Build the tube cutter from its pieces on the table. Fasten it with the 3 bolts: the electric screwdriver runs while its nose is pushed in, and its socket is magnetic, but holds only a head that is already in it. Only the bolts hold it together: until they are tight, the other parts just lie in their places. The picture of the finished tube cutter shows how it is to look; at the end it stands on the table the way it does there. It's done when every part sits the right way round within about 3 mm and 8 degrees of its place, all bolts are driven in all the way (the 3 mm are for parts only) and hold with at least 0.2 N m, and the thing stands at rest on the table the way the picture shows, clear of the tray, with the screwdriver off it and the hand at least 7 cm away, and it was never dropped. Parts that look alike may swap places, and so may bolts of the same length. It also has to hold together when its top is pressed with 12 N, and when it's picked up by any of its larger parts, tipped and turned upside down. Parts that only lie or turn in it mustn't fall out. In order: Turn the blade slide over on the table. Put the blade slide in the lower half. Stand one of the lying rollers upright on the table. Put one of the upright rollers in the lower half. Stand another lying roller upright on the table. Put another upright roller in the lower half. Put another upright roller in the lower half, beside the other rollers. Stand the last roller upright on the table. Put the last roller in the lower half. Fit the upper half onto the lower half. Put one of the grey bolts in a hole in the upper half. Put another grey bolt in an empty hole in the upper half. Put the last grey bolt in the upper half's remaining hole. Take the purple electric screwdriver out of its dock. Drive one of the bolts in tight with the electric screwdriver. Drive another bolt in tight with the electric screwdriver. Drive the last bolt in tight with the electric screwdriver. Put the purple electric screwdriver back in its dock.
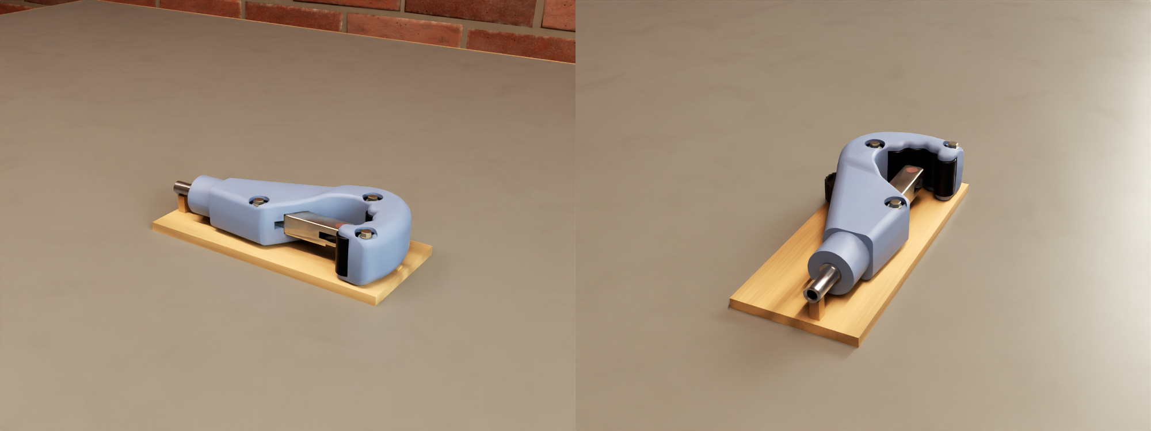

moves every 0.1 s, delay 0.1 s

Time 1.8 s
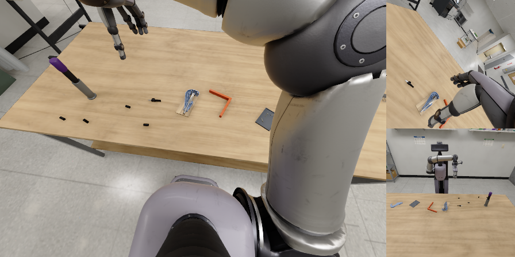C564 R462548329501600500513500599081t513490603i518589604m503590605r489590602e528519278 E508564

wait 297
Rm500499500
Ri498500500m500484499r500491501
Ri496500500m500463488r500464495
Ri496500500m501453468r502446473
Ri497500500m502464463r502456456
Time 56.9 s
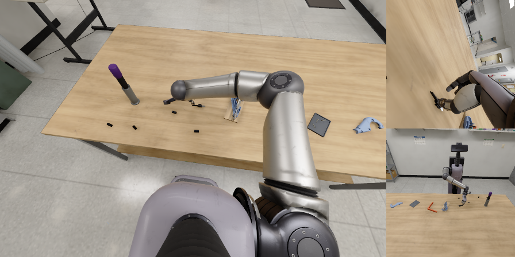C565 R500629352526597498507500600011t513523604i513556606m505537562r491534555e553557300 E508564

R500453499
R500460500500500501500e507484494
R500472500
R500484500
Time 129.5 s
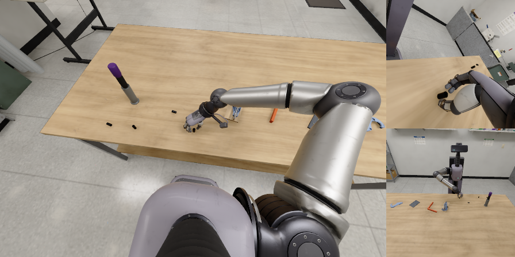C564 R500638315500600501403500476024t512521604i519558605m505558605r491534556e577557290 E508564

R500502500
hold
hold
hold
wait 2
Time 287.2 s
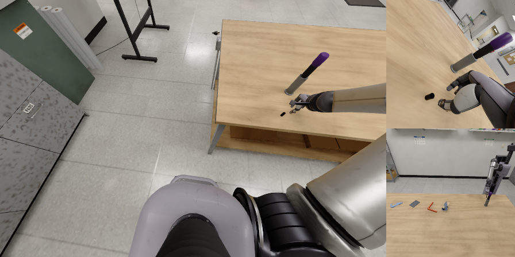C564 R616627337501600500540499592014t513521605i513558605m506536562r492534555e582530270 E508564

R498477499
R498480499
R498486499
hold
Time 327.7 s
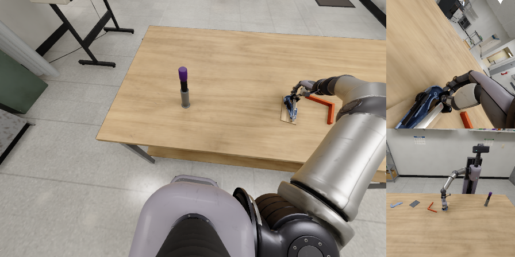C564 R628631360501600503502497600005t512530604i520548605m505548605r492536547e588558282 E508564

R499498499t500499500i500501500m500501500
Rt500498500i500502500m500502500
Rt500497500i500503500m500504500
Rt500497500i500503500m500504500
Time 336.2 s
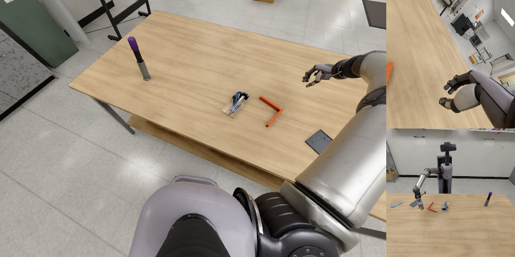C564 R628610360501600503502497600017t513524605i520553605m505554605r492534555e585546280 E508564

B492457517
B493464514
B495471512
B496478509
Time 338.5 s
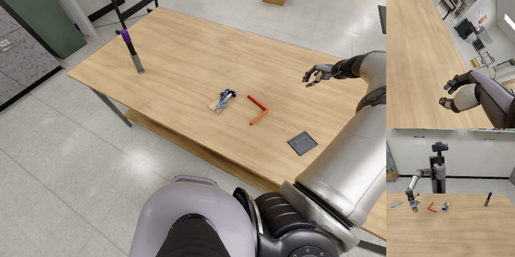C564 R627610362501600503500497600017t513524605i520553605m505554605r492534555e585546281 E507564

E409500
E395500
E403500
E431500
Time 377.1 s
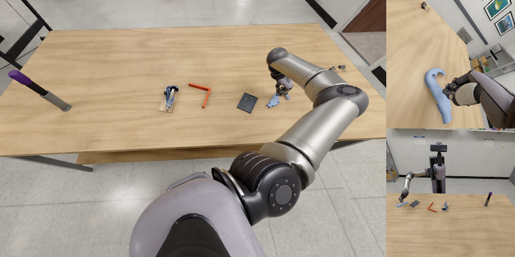C565 R606629361502600500592498461000t513544600i519546605m504544602r492535549e589567296 E476564

R507501487499503500500t500468505i501517501m501519503r500499505
R505504492t499475503i500516501m501516502r500499505
R502505496i500508500
R500503499500500500500r500500502
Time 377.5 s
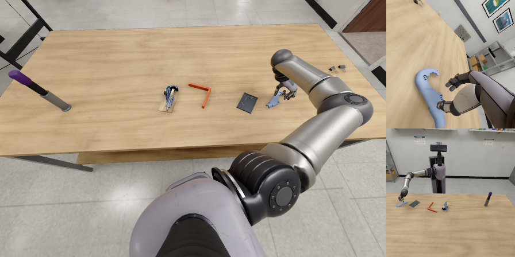C565 R608630357501600499591498459041t512513605i520566606m505566605r492533555e591569294 E476564

hold
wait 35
R500500499
R500501501
R500503502
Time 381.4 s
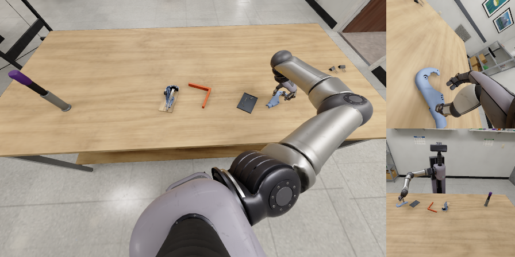C565 R608630357501600499591498459044t512511605i520567606m505568605r492534555e591569294 E476564

R499504503
R499505503
R499505503
R500505503
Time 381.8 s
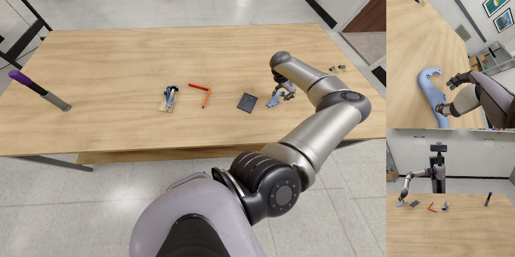C565 R608632358501600499591498459044t512511605i520567606m505568605r492534555e590568296 E476564

R500505503
R500506502500500501500
R499506502
R498506501
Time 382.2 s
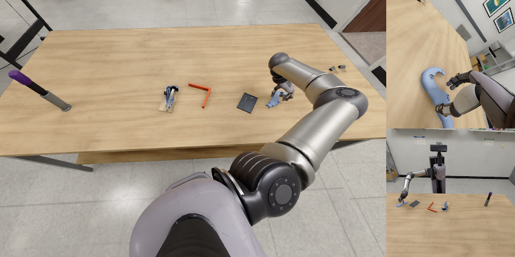C565 R608634360501600499591499459044t512511605i520567606m505568605r492534555e588567297 E476564

R499505501
R498505500
R499505500
R499506500
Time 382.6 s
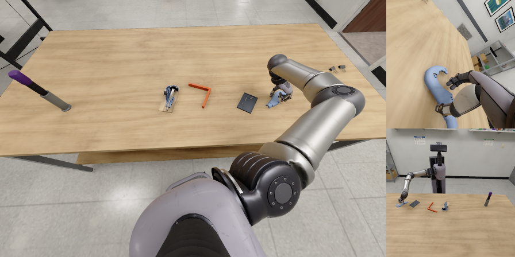C565 R608637360500600499591499459044t512511605i520567606m505568605r492534555e587567298 E476564

R500505500
hold
R499502499
R499501499
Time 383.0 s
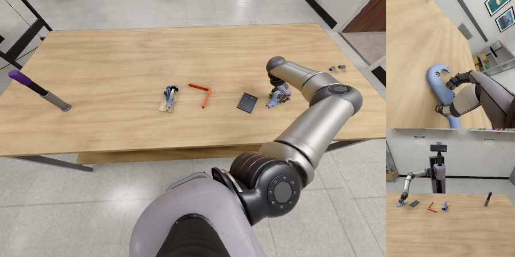C565 R608638360500600499591499459044t512511605i520567606m505568605r492534555e587567299 E476564

R499502499
R499502499
R499502499
R499503499
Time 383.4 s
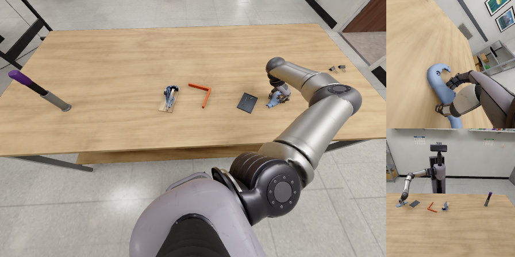C564 R608639360500600499591499459044t512511605i520567606m505568605r492534555e587568299 E476564

R500499500
hold
Rt500500499
Rt501500499
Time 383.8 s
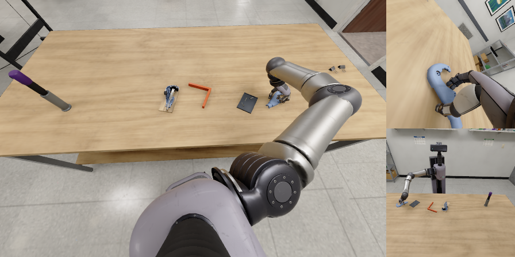C565 R608639360500600499591499459044t512511604i520567606m505568605r492534555e587568299 E476564

R499499499
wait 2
R499500499
R499501499
R499502499
R499503500
hold
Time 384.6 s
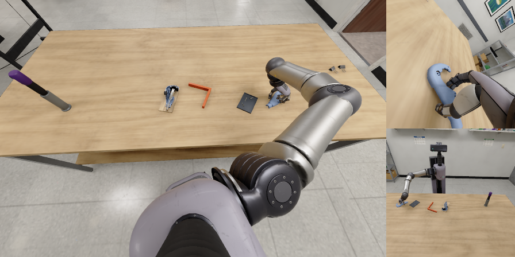C564 R608639360501600499591499459044t513511604i520567606m505568605r492534555e587568300 E476564

R500502500t500500501
R500501499m500499500
hold
R499502499
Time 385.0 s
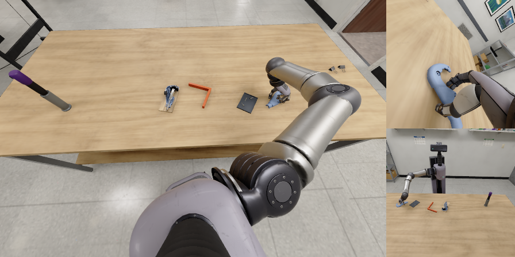C564 R608639360500600499591499459044t513511605i520567606m505568605r492534555e587568300 E476564

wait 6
Ri500500499
hold
Rt499499500
hold
Ri500500501
hold
hold
hold
hold
Rt499498499
hold
Ri500500499
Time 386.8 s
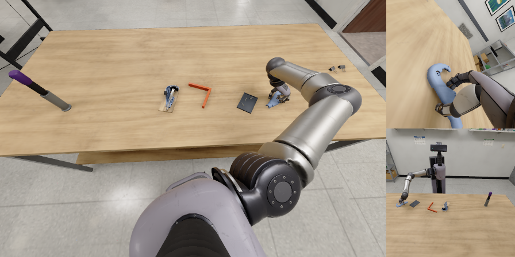C564 R608639360500600499591499459045t512510604i520567606m505568605r492534555e587568300 E476564

Rt500500501
hold
hold
Rt501501500
Ri500500501
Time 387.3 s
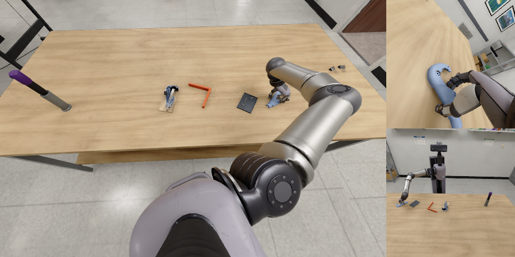C564 R608639360500600499591500459045t512511604i520568606m505567605r492534555e587568300 E476564

hold
hold
hold
Rt501501500
hold
Rm500501500
hold
Ri500500499
Rt501502500
hold
hold
Rm500499500
hold
hold
hold
Ri500500501
Rm500499501
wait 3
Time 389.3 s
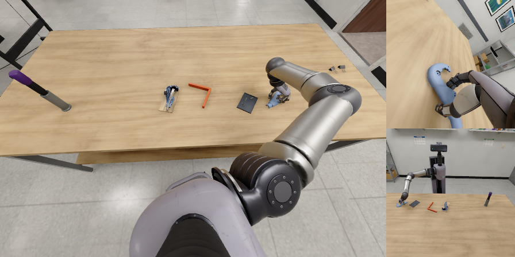C564 R608639360500600499591499459044t513511604i520568606m505567605r492534555e587568300 E476564

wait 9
Rm500500499
hold
hold
Rt501503501i500498500m500499501
R500502500500500499500t500505500i500495500m500496501
R500502501499500498500
Rt500503500i500499500m500499500
R501502500t501511498i499496499m500495498r500500499
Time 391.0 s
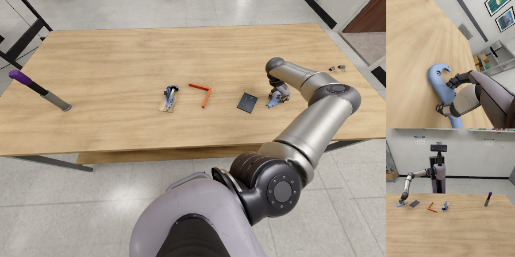C564 R608639361501600499591498459040t511512605i520564606m505565606r492534555e586567300 E476564

Rt502519496i499493498m500492497r500500497
R501501499t503522495i499492498m500490497
R500501499i500493499m500491498
Rt501508499i500498500m500495499r500500498
Rt501506500i500499500m499496500r500500498
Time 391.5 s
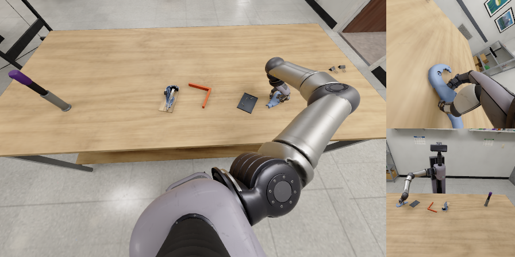C564 R608639361502600499591498459028t512520604i519559605m506562604r492534551e586567300 E476564

Rt501504500m499497500r500500498
Rt500502500r500500498
Rt500501500i500501500m500498500r500501498
Rt500500501m500499500r500501499
Rt500499501i500501501r500501501
R500502499i500501501r500500502
Ri500501500r500500503
Re496495504
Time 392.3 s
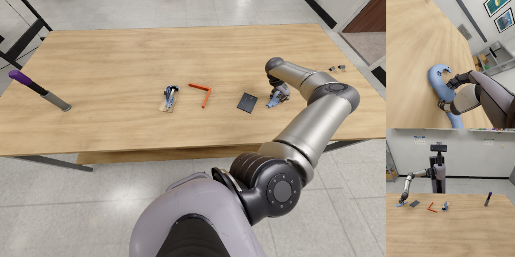C564 R608639361502600499591498459029t512519604i519560605m505561605r492535551e586567301 E476564

Rt500499500i500501500r500499502
Rt501500500i500499500m500499500r500499502
hold
hold
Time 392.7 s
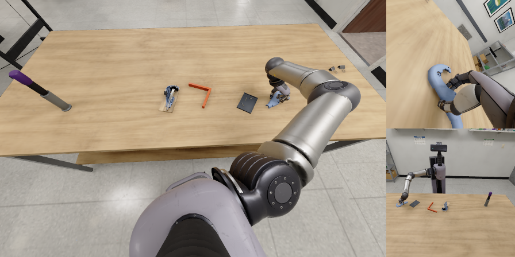C564 R608639361502600499591498459029t512519604i519560605m505561605r492534554e585566301 E476564

hold
hold
hold
Rr500500501
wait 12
Rt501504500i500498500m500497500
Rt501510498i500495499m500494499r500500498
R499501499t502517495i499491498m500491497
Rt502519495i499491498m500490497r500500497
Rt501518495i499492498
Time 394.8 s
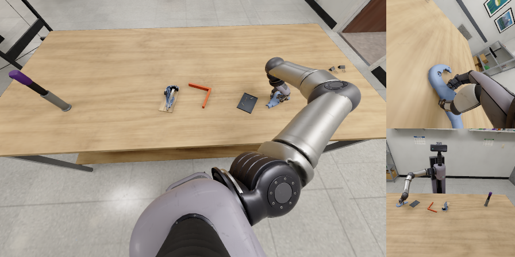C565 R608639361502600499591498460023t513523604i519557605m506559605r492534552e585566301 E476564

Rm499490497r500500498
R500501499r500500498
Rr500500498
Rr500500498
Rr500501498
hold
Rr500501498
hold
Rr500501499
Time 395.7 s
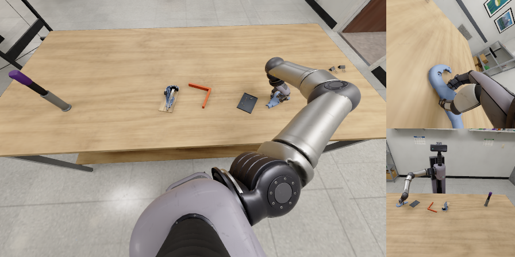C564 R608639361502600499591498459023t512523604i519557605m505559605r492536547e585566301 E476564

hold
hold
Rr500501500
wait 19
Rt501517495
hold
hold
hold
hold
hold
hold
hold
hold
hold
hold
hold
hold
hold
hold
hold
hold
hold
hold
Rm500490497
Rt500517495
hold
hold
hold
hold
hold
hold
hold
hold
hold
hold
hold
hold
hold
hold
hold
R500499498
R500497498
R500495498
R499492499
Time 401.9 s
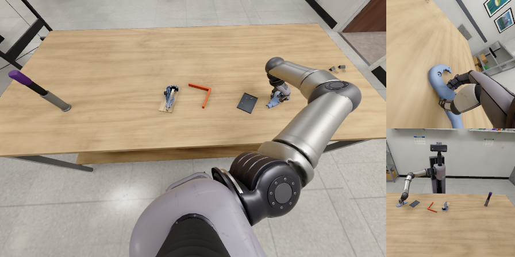C565 R608639360502600498591498459023t512523604i519557605m505559605r492536547e585566300 E476564

R499491499500500499500t501517495
R499492499
R499494499t502516495
hold
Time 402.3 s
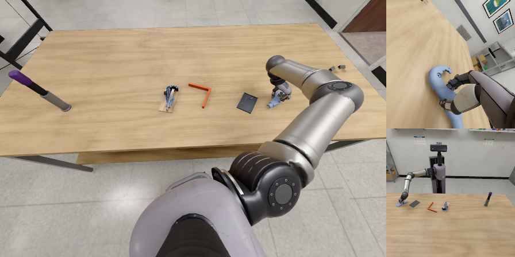C565 R608637360502600498591497459022t511523604i519556605m505559605r492536547e586566300 E476564

hold
hold
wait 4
Rt502516495
hold
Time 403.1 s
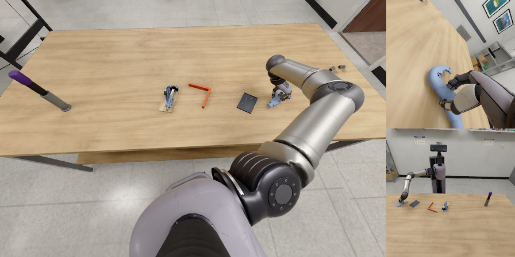C565 R608637360502600498591497459022t512523604i519556605m505559605r492536547e586566300 E476564

hold
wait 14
Rt502516495m500490496
hold
hold
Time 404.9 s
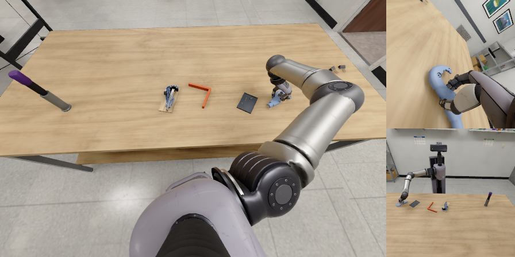C565 R608637360502600498591497459022t512523604i519556605m506559605r492536547e586566300 E476564

hold
hold
Rm499491497
hold
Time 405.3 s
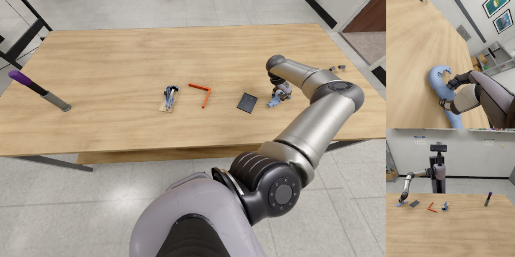C565 R608637360502600498591497459022t513523604i519556605m506558605r492536547e586566300 E476564

hold
hold
hold
hold
hold
hold
hold
hold
hold
hold
hold
hold
hold
hold
hold
hold
Rt501516495
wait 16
Rt500516495
hold
hold
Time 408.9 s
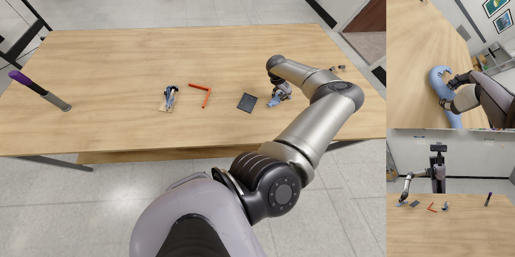C565 R608637360502600498591497459022t512523604i519556605m505558605r492536547e586566300 E476564

Rt501516495
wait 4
Rt502516495
hold
hold
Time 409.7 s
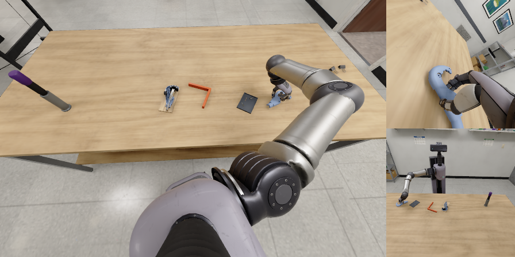C565 R608637360502600498591497459022t512523604i519556605m505558605r492536547e586566300 E476564

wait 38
Ri500493498
hold
hold
hold
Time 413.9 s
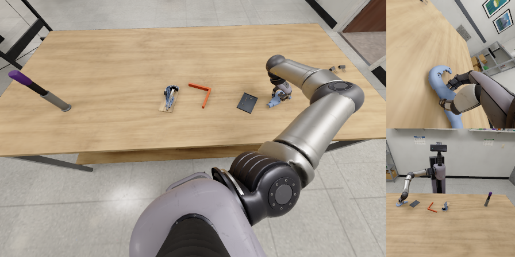C565 R608637360502600498591497459022t512523604i520556604m505558605r492536547e586566300 E476564

hold
hold
hold
Rt502516495
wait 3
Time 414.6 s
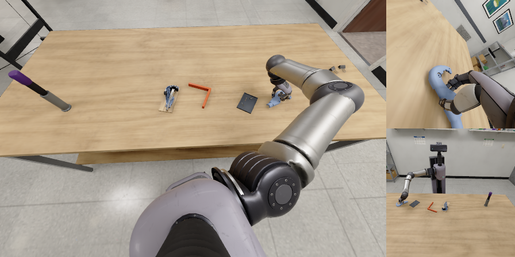C565 R608637360502600498591497459022t513523604i520556604m505558605r492536547e586566300 E476564

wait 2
R499496499
R499493499
R499486499
R499480499
R499474500
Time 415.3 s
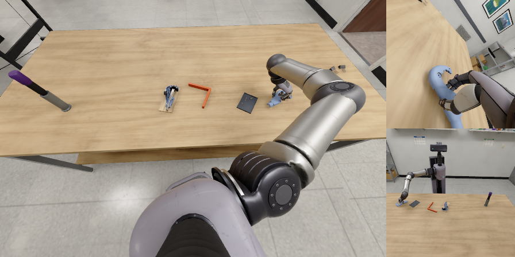C565 R608634360503600498591497459022t513523604i520556604m505558605r492536547e587565299 E476564

R498473501
R499477501
R499484500
hold
